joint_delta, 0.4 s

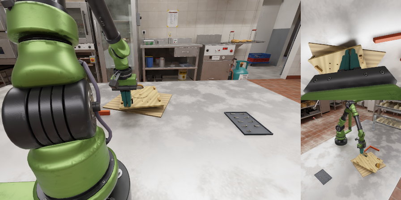R joints -16 21 -24 124 7 35 -26, 363 -39 51, 13 -3 -99, 4 100 -2, 6. Camera -174 -122 314, 90 -2 -43, -3 -100 -1

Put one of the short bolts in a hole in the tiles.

R499498500503500498501505
